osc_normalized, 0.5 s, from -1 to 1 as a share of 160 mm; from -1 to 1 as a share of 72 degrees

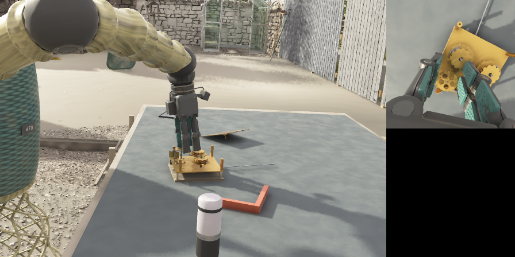R 625 130 76, 12 8 -99, 56 -83 0, 38. Camera 924 -986 428, -24 94 -26, 96 26 5

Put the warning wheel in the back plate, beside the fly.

[0.005, 0.001, 0.002, 0.001, 0.007, -0.007, 0.53]
